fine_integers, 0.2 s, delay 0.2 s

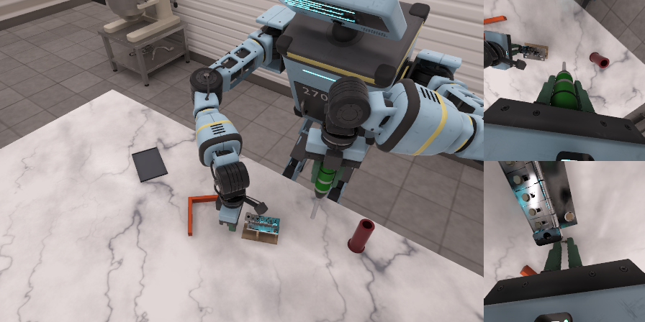R 590 -46 20, 0 1 -100, 93 37 0, 13. L 505 150 278, -1 -1 -100, -34 94 0, 35. Base. Camera 989 261 798, -58 -40 -71, -58 81 1
59022,-4611,2033,-17679,-25921,-63,1293,50468,15043,27816,5434,-30855,78,3510,0,0,0

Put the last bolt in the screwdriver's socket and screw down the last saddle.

60212,-6483,2208,-11723,-29091,-64,1051,50453,15033,27924,5436,-30861,74,10,0,0,0
